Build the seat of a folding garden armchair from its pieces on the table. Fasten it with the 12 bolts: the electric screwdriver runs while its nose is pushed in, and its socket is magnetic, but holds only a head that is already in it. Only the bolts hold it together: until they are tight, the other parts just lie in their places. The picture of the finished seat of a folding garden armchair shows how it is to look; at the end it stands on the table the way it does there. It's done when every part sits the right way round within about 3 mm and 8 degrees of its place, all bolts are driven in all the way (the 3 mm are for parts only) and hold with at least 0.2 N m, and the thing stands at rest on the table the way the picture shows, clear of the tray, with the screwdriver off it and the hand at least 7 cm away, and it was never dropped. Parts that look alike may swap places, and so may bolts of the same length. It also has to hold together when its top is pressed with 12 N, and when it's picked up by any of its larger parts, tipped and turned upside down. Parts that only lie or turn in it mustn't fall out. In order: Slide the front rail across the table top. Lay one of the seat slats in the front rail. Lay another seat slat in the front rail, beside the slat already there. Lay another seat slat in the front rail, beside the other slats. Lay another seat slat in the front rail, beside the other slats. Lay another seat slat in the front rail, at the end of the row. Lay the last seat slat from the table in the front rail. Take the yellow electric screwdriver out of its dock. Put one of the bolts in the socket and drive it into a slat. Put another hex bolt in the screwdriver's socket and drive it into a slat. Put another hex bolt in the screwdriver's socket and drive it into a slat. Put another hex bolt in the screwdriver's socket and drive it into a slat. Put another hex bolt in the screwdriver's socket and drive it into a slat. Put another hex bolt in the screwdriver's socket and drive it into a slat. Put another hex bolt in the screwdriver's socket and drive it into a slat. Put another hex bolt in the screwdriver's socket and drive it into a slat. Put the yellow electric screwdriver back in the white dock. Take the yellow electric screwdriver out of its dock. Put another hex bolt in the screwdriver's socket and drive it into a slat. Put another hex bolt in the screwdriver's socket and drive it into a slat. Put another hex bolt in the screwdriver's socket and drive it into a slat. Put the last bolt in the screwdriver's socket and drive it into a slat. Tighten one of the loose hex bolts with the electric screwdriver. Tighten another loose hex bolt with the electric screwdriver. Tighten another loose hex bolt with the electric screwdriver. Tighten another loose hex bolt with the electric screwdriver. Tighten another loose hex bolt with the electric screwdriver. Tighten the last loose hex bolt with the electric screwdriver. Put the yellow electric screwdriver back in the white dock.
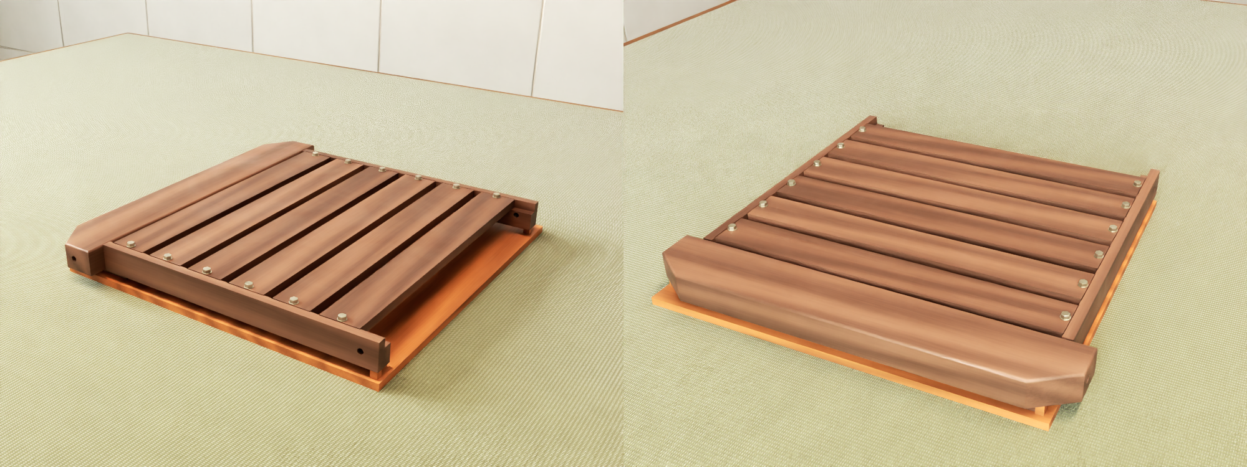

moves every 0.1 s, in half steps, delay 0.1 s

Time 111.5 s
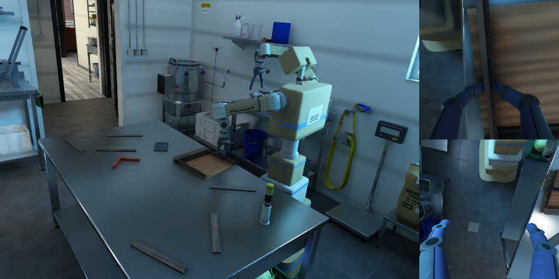C522 R595612810500600500432500426126t500426646i500574647e650549800 L536715721500600500428500431007t500514646i500490645e527622675

L537494488500512500500
L521494496
hold
hold
L503496501
hold
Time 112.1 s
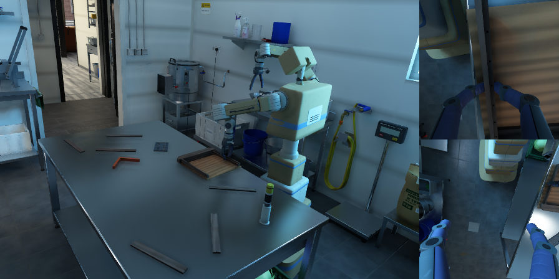C522 R594612810500600500432500426126t500426646i500574647e649549800 L544715719500600500422500437007t500513646i500490645e527623675

Lt500472484i500535478
Lt500488495i500515493
Lt500501500i500499500
Lt500503500i500498500
Lt500505500i500496500
Lt500513500i500485500
Lt500514499i500484500
Lt500508500i500488501
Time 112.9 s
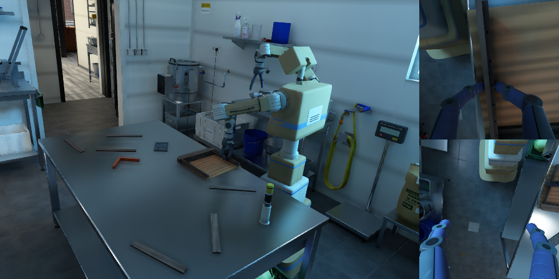C522 R595612810500600500432500426126t500426646i500574647e649549800 L544715719500600500422500437019t500520646i500484646e527623675

hold
hold
L503494501t500500501e498492504
L503478501t500501500e494476506
L501458502t500502500i500498500e492460505
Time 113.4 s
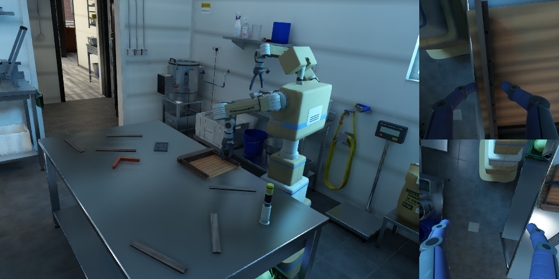C522 R594612810500600500432500426126t500426646i500574647e649549800 L544715719500600500422500437039t500528646i500472647e527623675

L502436499e489442505
L503424498t500502500e490430504
L503430498499500498500e493434504
Re496502498 L504446500i500499500e498446504
L504472500
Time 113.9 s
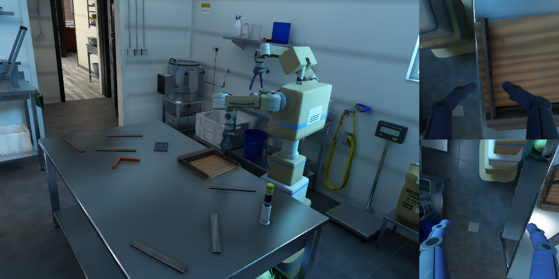C522 R595612810500600500432500426126t500426646i500574647e649549799 L544699719500600501422501437044t500531646i500470647e524608676

hold
hold
hold
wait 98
Lt500505502i500495502
Lt500519504i500481503
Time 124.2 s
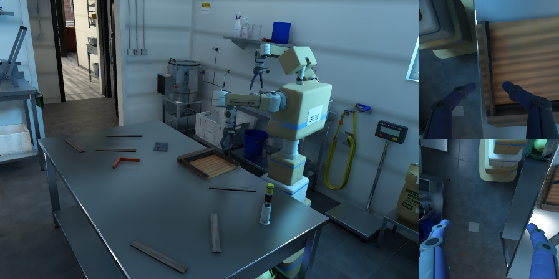C522 R594612810500600500432500426126t500426646i500574647e649549800 L544697719501600500422501437044t500531646i500470647e524605676

Lt500533502i500467502
Lt500534499i500463498
Lt500527496i500472497
Li500485497
Lt500506498
